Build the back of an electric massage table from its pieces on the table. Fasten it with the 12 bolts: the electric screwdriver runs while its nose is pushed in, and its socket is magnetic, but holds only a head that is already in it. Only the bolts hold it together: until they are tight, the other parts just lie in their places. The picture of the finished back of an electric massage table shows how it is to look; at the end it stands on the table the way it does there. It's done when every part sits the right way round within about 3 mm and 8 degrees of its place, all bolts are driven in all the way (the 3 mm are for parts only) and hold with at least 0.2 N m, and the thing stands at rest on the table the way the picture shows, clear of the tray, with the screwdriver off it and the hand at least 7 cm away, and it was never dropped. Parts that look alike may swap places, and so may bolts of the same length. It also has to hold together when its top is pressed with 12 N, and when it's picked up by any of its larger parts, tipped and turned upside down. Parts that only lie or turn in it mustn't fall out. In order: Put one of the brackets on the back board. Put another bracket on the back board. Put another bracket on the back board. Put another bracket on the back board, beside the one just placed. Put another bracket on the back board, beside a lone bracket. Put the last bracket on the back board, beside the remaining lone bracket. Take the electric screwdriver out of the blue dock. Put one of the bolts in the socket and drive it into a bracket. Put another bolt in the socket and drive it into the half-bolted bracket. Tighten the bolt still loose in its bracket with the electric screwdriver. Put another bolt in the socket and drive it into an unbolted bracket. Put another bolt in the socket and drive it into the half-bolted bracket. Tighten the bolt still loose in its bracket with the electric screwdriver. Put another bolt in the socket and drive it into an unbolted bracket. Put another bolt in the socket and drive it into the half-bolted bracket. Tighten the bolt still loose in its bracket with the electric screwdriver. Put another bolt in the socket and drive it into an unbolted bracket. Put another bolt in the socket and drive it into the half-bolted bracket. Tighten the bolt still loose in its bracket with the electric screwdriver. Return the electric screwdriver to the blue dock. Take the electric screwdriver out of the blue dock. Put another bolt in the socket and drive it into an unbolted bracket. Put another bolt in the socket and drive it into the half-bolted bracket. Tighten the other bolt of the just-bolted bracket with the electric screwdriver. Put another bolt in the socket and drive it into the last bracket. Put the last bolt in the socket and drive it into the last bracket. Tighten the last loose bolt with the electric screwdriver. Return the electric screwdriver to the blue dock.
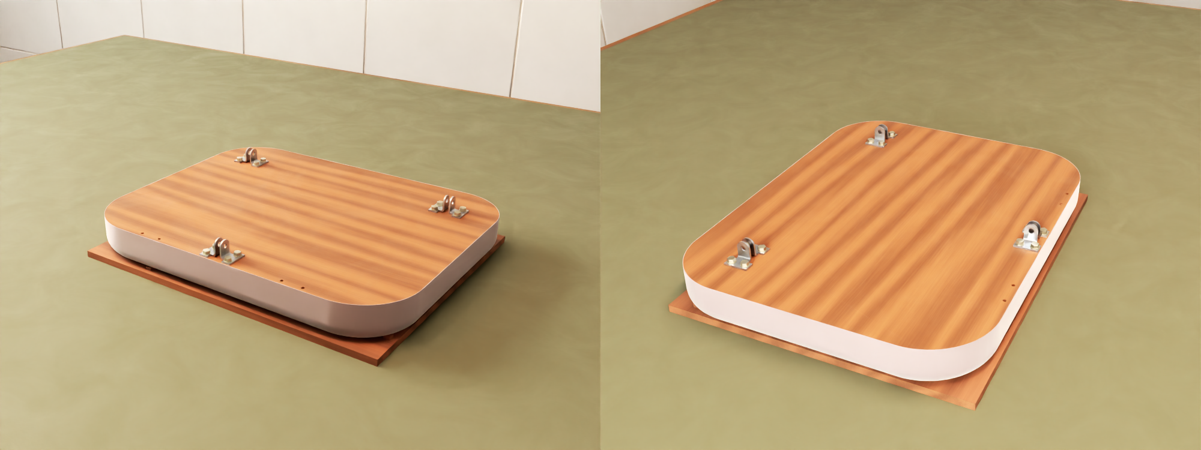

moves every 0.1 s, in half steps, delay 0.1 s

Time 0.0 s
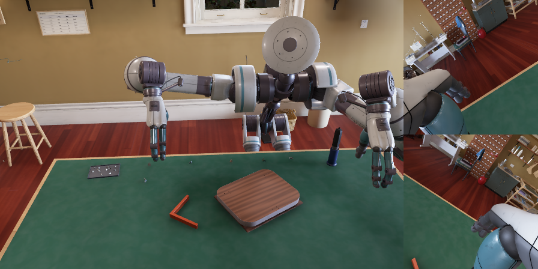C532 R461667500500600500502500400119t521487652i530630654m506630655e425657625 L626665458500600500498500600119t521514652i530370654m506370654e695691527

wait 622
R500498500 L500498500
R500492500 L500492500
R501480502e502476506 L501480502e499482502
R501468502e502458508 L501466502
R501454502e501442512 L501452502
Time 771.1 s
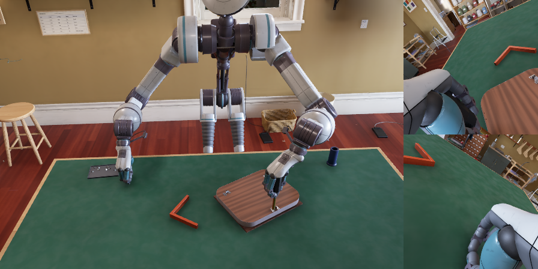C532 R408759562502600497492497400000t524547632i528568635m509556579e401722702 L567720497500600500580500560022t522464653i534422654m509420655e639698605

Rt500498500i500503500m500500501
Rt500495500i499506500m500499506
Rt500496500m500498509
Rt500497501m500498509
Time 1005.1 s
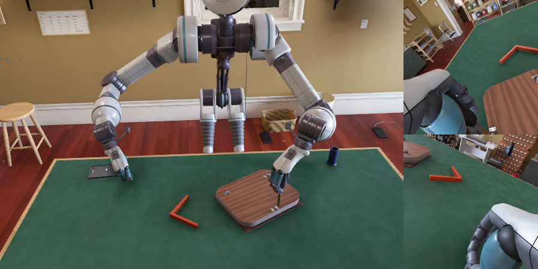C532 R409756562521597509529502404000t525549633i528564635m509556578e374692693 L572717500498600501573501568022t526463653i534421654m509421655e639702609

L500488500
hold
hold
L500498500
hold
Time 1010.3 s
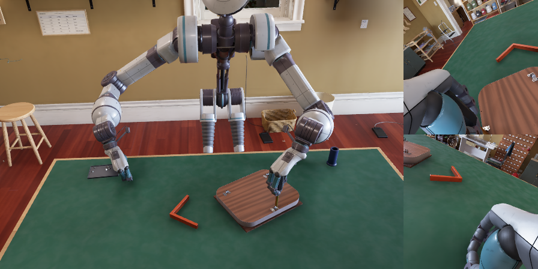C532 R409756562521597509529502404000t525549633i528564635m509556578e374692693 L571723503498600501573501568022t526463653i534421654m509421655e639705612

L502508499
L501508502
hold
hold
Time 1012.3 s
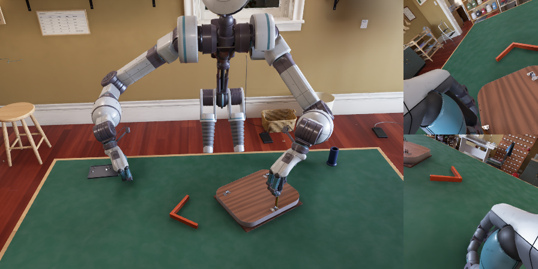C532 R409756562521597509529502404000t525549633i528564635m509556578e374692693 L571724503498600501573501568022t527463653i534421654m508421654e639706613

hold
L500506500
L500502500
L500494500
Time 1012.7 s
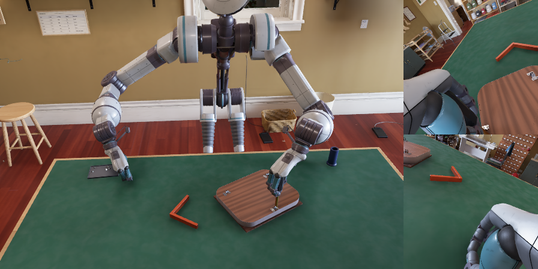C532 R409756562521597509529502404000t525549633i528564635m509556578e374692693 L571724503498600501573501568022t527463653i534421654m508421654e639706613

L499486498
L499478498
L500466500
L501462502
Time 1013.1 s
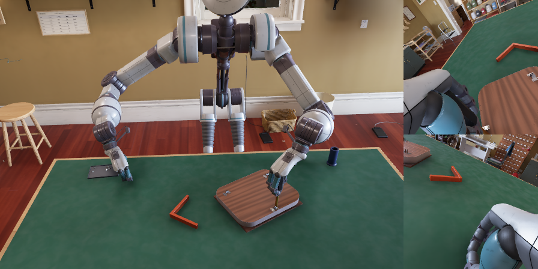C532 R409757562521597509529502404000t525549633i528564635m509556578e374692693 L571722502498600502573500568022t526463653i534421654m508421654e639705612

L501474502
L500482500
L500488500
hold
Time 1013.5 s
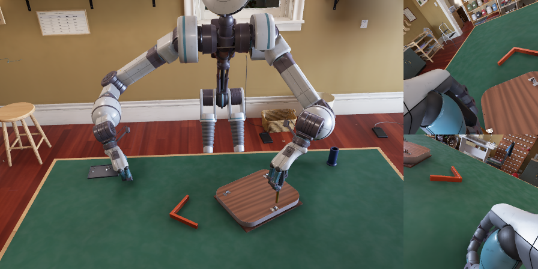C532 R409756562521597509529502404000t525549633i528564635m509556578e374692693 L571716503498600501574501568022t526463653i534421654m508420654e640703610

hold
hold
hold
hold
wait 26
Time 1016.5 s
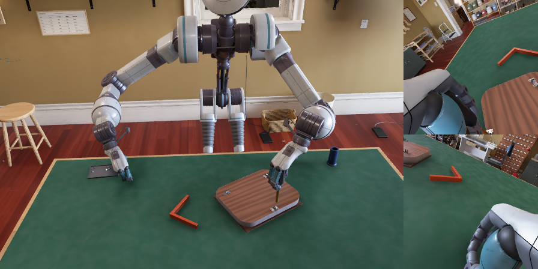C532 R409756562521597509529502404000t525549633i528564635m509556578e374692693 L571716503498600501574500568022t526463653i534421654m508420654e640703610

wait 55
R502498499499500502500
R506492498497498505500
R514482496494494510500 L500492500
R525472491490492517500 L498480501
R536466486486488525500 L496462501500502500500
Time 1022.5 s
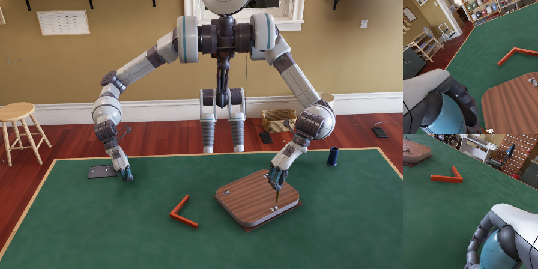C532 R410755562518598507530502405000t525549633i528564635m509556578e373691693 L571715503498600501574500568022t526463653i534421654m508420654e640703610

R543462484481486530500 L490442503500504500500
R549460482480486532500 L483424505501504502500
R552462484479486531500 L473410507501506502500
R551462482477486531500 L464404512500506500500
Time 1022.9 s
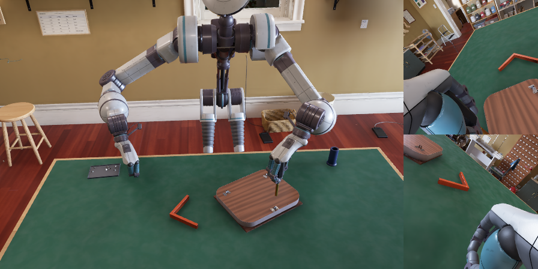C532 R418748558498600496539498408000t525549633i528564635m509556578e372690691 L569705503498600502575501566022t525463653i534421654m508420654e639699606

R553464481475486532500t500503498i500499500m500500501 L452404515500506500500
R553466481475488530500m500500503 L441414518500504500500
R553466481475488530500 L432420519500504500500
R553468481474488528500t500504498i500498500m500499503 L425428523500506500500
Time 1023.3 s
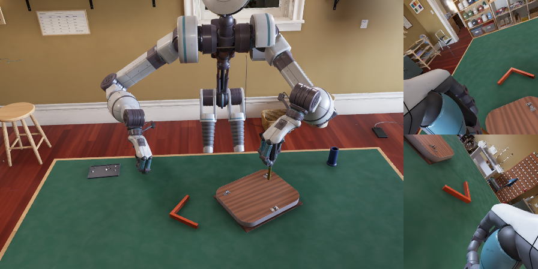C532 R427740553477595479548493413000t525549633i528564635m509555580e375694688 L559687506498600501577501563022t525463653i534421654m508420654e635692598

R553468481472488528500t500502499i500497498 L420436524500506500500
R555468481472488528500t500503500m500500501 L414446526500506500500
R555470481472488528500t500504499i501496498m500501498 L410452527500506500500
R554470479470488527500m500501497 L406458528501506502500
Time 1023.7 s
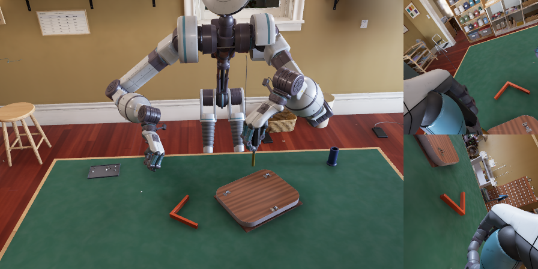C532 R439732548459581458558488420000t524550632i528564635m509555582e383705684 L541673511498600501580501560022t525463653i534421654m508420654e624686588

R554472479470488525500i500497498 L403466531501506502500
R554472479469490523500t500502499i500498498m500500499 L401472531500506500500
R554472479467490524500m500500502 L400476529
R554476479467490524500t501503499i501497498 L400484529500504500500
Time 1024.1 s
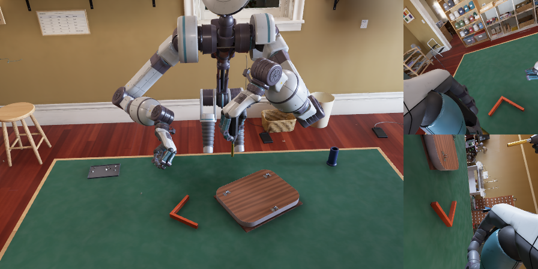C532 R448726543451565441566483427000t524551632i528564635m509556580e390713683 L524667517498600502582501557022t525463653i534421654m508420654e615684584

R554476479467492522500t501504499m500500501 L399492532501506502500
R554478477467492522500m500500498 L399498532499506502500
R552482477466492520500t500503499 L400506529498506501500
R546486479467492517500t500502499i500497498 L402512529500506500500
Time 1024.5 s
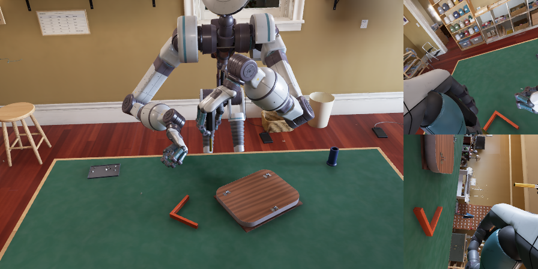C532 R460719537446538425574478436000t525551632i528564635m509556580e405726684 L500665524498600502584501554022t525463653i534421654m508420654e598682579

R539494483473494514500 L402520529501506502500
R530496488480496510500m500500501 L407530530501506502500
R521500492487498506500t501503499 L414544528498506501500
R512500497493498504500 L426554524
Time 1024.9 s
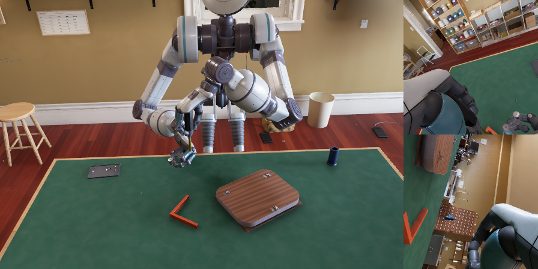C532 R468717533446520418578474443000t524551632i528564635m509556580e416734686 L481671530498600502587500550022t525463653i534421654m508420654e585685579

R504502499m500500499 L443556518499504502500
Rm500500499 L460550513501504502500
L479540506
L490524503
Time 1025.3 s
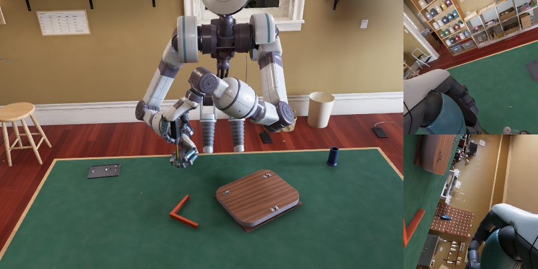C532 R469717533446518417578474444000t524551632i528564635m509556579e417734686 L470682533498600502588500548022t525463653i534421654m508420654e581690582

hold
hold
L501498502
hold
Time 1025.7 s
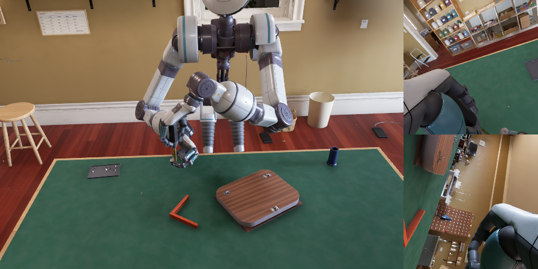C532 R469717533447518417578474444000t524551632i528564635m509556579e416734686 L469684533498600502588501548022t525463653i534421654m508420654e581691582

Re533518516
hold
hold
hold
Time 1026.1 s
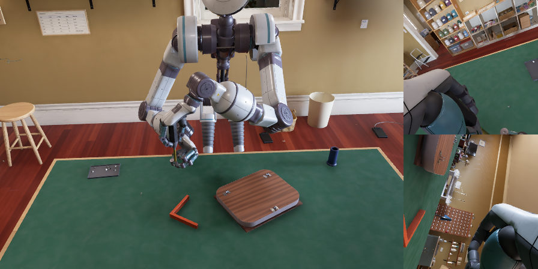C532 R469717533447518417578474444000t524551632i528564635m509556579e421736689 L469684533498600502588501548022t525463653i534421654m508420654e581691582

hold
hold
hold
hold
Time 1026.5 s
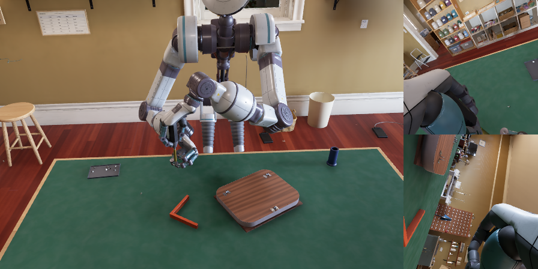C532 R469717533447518417578474444000t524551632i528564635m509556579e421736688 L469684533498600502588501548022t525463653i534421654m508420654e581691582

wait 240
L502498501
L513496503500498500500e522492496
L530494504500494500500e545484492
L553492504498488501500e567484494
L574494507498482501500
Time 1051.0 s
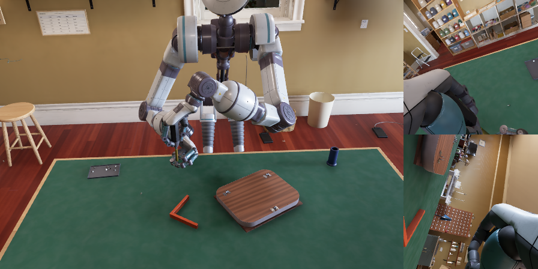C532 R469717533447518417578474444000t524551632i528564635m509556579e421736688 L473684534498600502587501550022t525463653i534421654m508420654e588689581

L592496510500478500500e597490507
L604500515502474499500e609486512
L607500512502474499500
L605506513502474499500
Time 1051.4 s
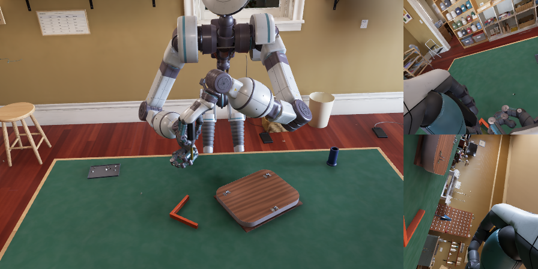C532 R469717533447518417579474444000t524551632i528564635m509555579e420736688 L492684536497600500577502564022t525463653i534422654m508420654e609688584

L605506513501474498500
L605506513501474498500
L607508512501474498500
L609510512501474498500e585506545
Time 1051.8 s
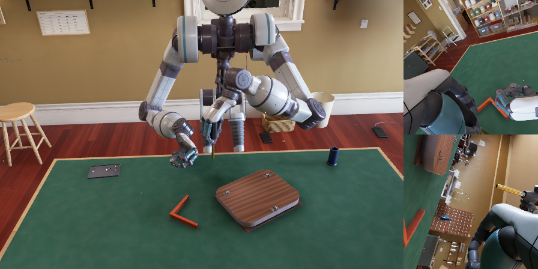C532 R469717533447518417579474444000t524551632i528564635m509555579e420736688 L513685538497600500564501577022t525463653i534422654m508420654e625692592

L610510507499474498500
L608510508499474498500
L606510510502474499500
L605508513502474499500
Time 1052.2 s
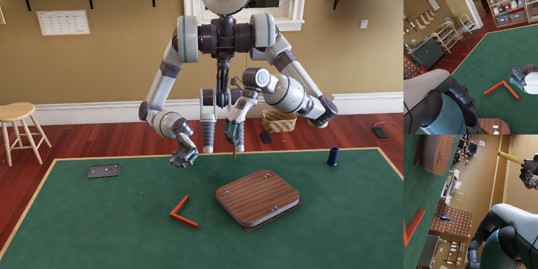C532 R469717533447518417579474444000t524551632i528564635m509555579e420736688 L533688540498600500551502586022t525463653i534422654m508420654e638692600

L605510513501474498500
L603510513499474498500t501473491
L605514511499474498500e573488563
L605516511501474498500
